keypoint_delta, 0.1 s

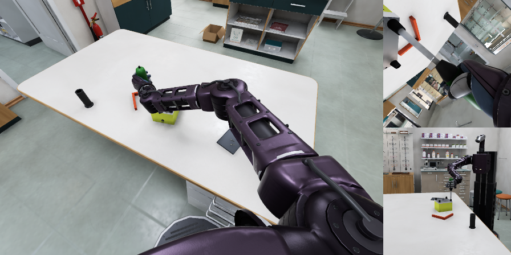R -189 415 567, 21 11 97, -97 10 20, 0, tips 12 37 100, 17 38 103, 5 28 99, -10 38 102, -24 40 91. Base. Head -18 54. Camera 1409, 0 81 59, 100 0 0

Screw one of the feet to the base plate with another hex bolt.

R501503500499499500499499500t506524487i497472479m501498498r500501500l499498499 B500500500
